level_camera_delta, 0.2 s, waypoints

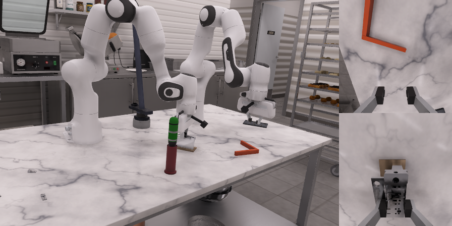R 95 428 1293, 0 100 0, -36 0 -93, 27. L 452 367 1407, 0 100 0, -64 0 77, 36. Camera 1257, 2 25 97, 100 -6 0

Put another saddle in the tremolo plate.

R500500500500500500514
